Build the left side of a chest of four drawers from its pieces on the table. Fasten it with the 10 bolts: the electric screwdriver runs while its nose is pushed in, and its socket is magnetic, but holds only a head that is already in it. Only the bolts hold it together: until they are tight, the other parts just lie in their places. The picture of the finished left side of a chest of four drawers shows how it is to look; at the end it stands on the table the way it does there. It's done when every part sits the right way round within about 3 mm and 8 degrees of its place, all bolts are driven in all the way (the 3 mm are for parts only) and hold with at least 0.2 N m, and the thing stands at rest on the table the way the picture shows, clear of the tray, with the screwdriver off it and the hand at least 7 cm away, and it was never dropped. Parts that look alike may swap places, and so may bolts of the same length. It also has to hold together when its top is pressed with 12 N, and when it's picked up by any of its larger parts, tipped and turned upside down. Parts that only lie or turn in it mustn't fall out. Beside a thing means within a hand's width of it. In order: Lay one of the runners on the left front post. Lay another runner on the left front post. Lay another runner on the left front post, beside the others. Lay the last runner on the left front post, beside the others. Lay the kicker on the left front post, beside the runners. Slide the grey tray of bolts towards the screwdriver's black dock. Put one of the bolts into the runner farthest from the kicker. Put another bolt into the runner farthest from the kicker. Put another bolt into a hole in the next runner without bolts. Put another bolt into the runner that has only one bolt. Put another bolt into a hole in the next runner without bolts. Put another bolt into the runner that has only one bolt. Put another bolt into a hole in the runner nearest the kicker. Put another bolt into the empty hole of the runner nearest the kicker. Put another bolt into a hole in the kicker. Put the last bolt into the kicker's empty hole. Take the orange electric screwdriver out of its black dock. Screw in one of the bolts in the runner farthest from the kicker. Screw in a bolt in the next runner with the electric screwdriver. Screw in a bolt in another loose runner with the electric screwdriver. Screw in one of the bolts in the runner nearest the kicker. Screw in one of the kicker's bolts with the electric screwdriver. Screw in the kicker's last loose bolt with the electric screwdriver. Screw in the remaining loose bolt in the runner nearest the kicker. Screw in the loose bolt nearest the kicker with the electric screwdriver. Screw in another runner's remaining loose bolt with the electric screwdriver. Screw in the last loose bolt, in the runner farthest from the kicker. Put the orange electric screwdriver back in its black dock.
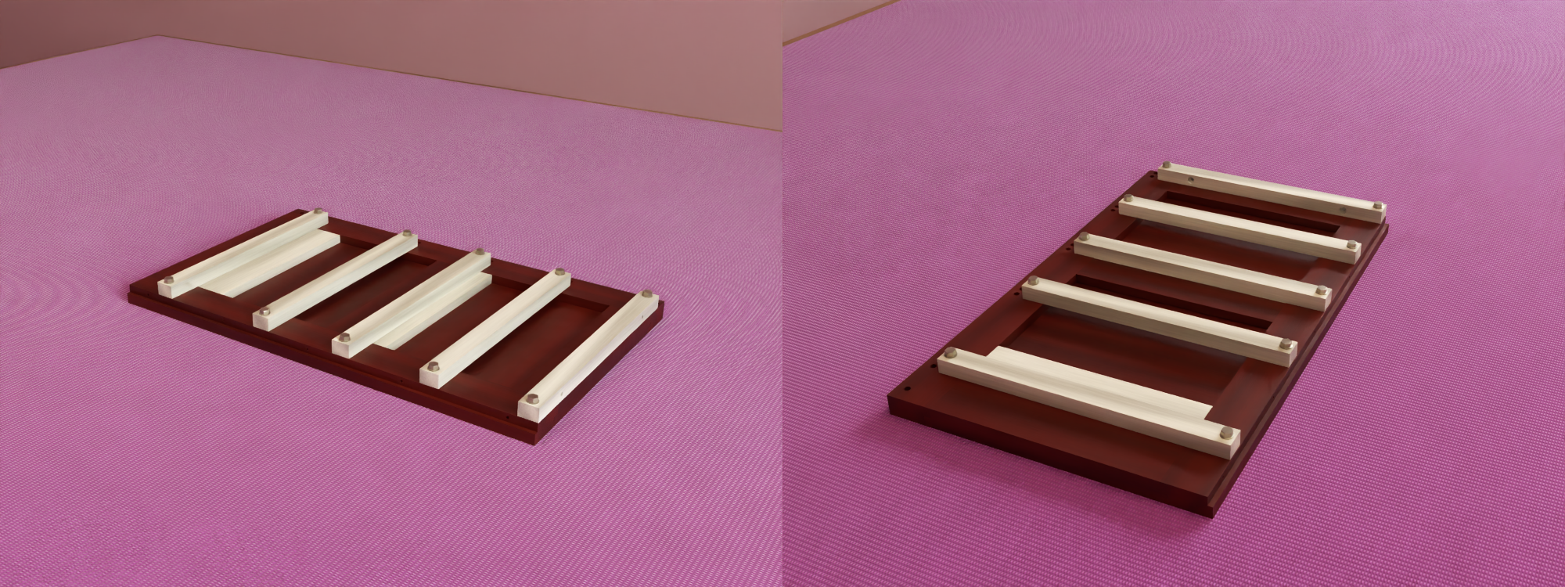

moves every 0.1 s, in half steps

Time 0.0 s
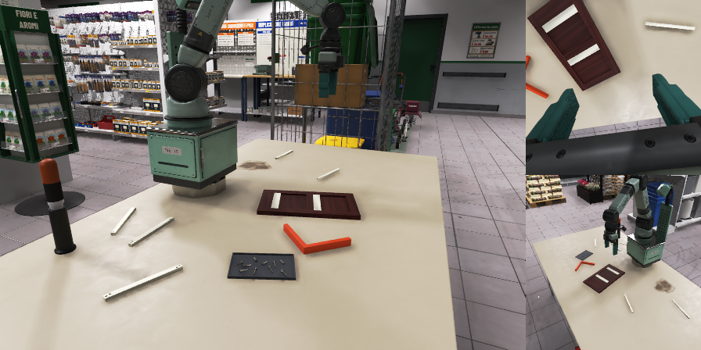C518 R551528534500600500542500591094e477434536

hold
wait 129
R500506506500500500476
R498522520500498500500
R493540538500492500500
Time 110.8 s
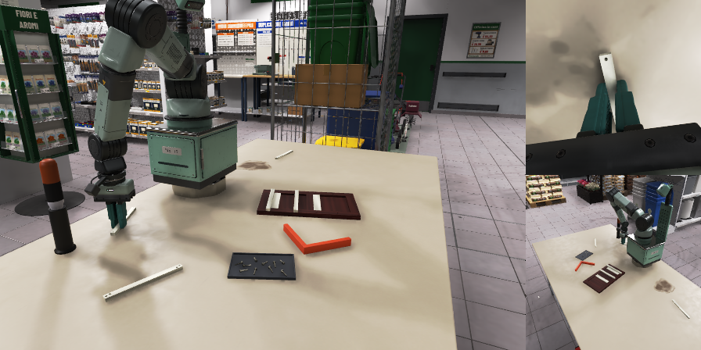C518 R398611468500600499400500498011e430478456

R502486499
R504462499
R525444492501500497500
R558442486501500496500
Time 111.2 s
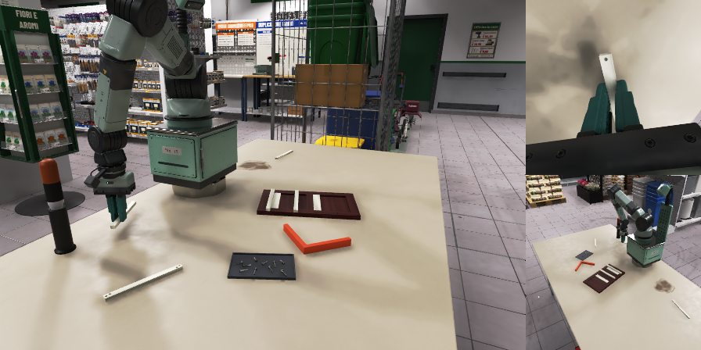C518 R399606467500600499400500499011e430470460

R588454478501500491500
R604468471500500487500
R612480469501502483500
R614490470502502479500
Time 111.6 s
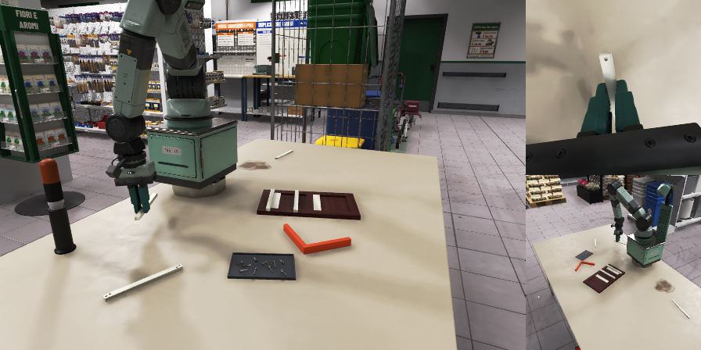C518 R421597462509600500400509499011e440461466

R614492470500502475500
R617492471500502473500
R617494473499502471500
R618496475499502471500
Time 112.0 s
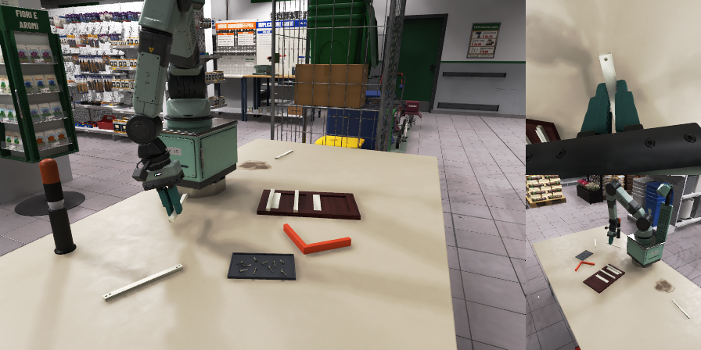C518 R441596456524597500403524500011e446460467

R620496483499504471500
R619496491499504471500
R616496503500504473500
R613494512499506477500
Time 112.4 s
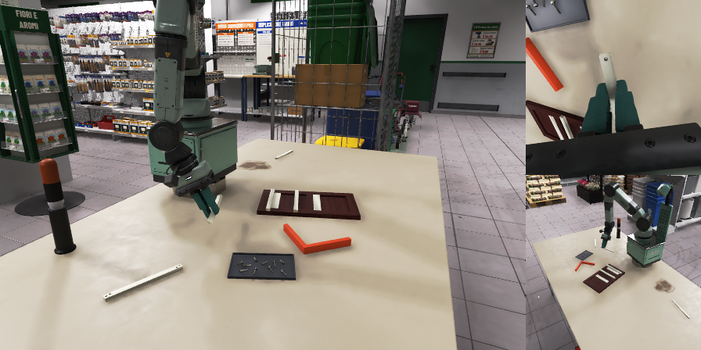C518 R470595453546589499411546503011e451462466

R605494525499508492500
R601496539499508511500
R594498550502506525500
R588498558501504529500
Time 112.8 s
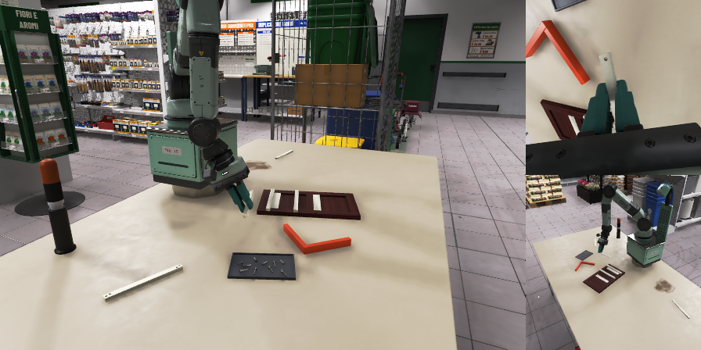C518 R491594461542591497410542507011e465460473

R587498563503502528500
R585498561503502528500
R586498561503502528500
R585498561502502527500
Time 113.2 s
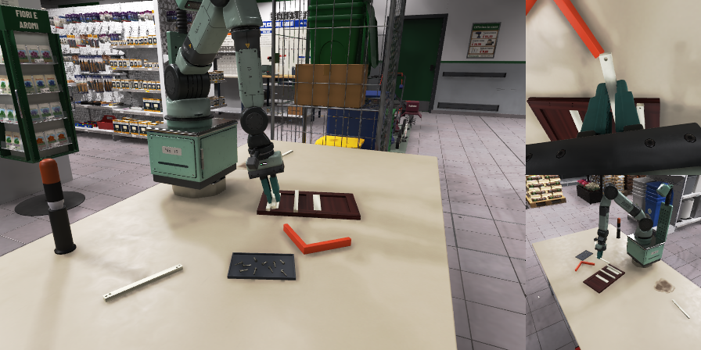C518 R509594474522598498403522510011e481457485

R583500562502502525500
R585502563503502522500
R588506566502502518500
R587514563502502514500
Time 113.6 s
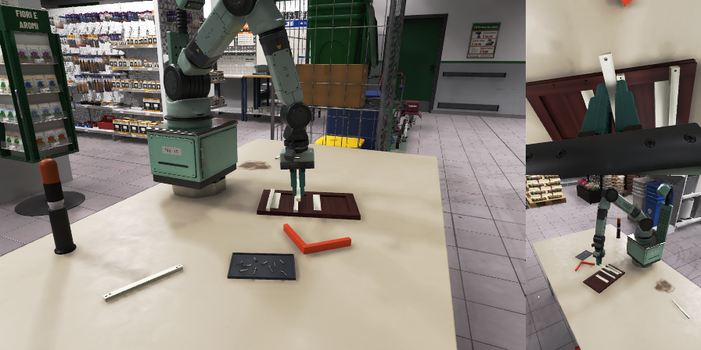C518 R527594487506600499401506511011e490461489

R576530555501500510500
R557550541500500506500
R535556524501500502500
R515548508
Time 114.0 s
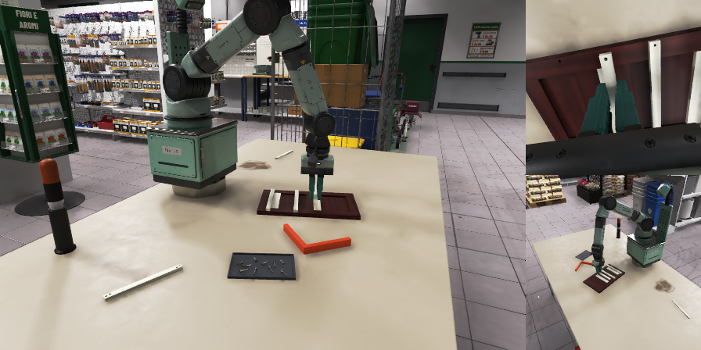C518 R540603496500600500401500512011e502472493

R503528501500500500500
hold
hold
R499500498
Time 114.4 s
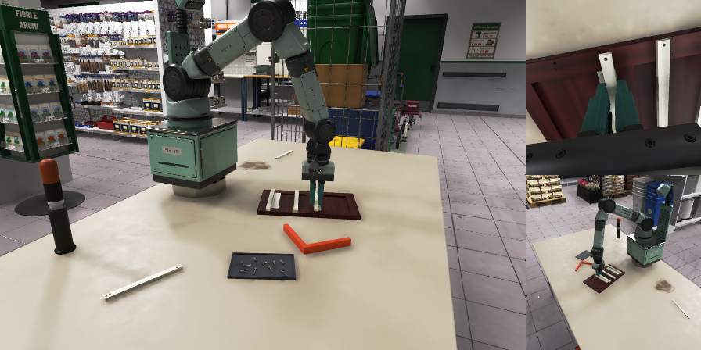C518 R540606497500600500401500512011e505474493

hold
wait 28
R500502500
R501504497
R501506497
